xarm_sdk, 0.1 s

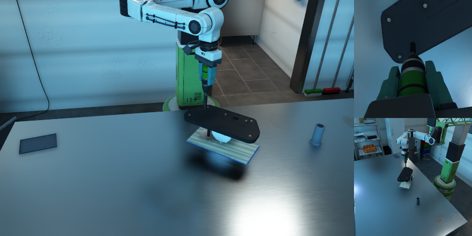R 672 -90 301, 1 0 -100, 87 49 1, 36. Base. Camera 1739 -353 844, -83 12 -55, 14 99 0
arm.set_servo_cartesian([672.4, -90.0, 301.1, 179.6, 0.1, 119.2])
arm.set_gripper_position(324)
base.move(0.0, 0.0, 0.0)

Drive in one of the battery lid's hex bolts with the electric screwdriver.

arm.set_servo_cartesian([659.4, -127.6, 292.8, 179.8, 0.1, 119.2])
arm.set_gripper_position(0)
